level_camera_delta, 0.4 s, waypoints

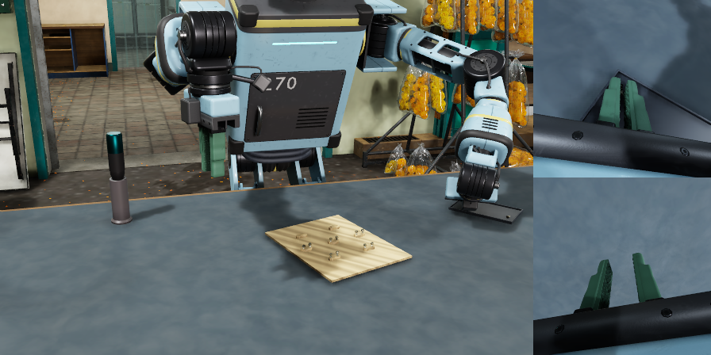R -87 275 858, 0 100 -1, 50 -1 -87, 26. L 501 495 1292, 25 50 83, 96 0 -28, 7. Base. Camera 513, 0 32 95, 100 0 0

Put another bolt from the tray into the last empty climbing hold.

R500500500500500500500 L500496500500500500499 B500500500
